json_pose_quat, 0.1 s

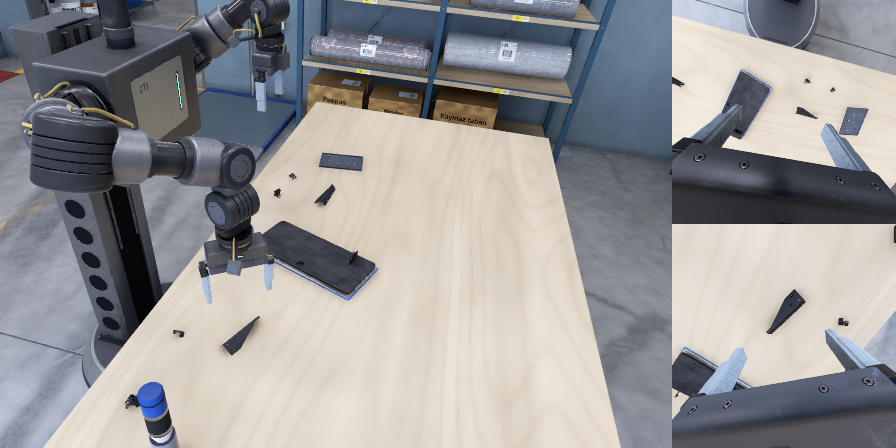R 466 -336 883, -1 0 -100, -80 -60 0, 110. L 372 105 1112, 0 0 -100, 0 100 0, 110. Base. Camera 796 -983 1575, -17 79 -59, 97 25 6
{"right": {"position": [0.466, -0.336, 0.883], "rotation": [0.001, 0.893, -0.449, -0.002], "gripper": 0.110}, "left": {"position": [0.372, 0.105, 1.112], "rotation": [0.000, 0.000, 1.000, -0.001], "gripper": 0.110}, "base": [0.000, 0.000, 0.000]}

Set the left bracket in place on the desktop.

{"right": {"position": [0.468, -0.341, 0.864], "rotation": [-0.003, 0.944, -0.329, -0.001]}}
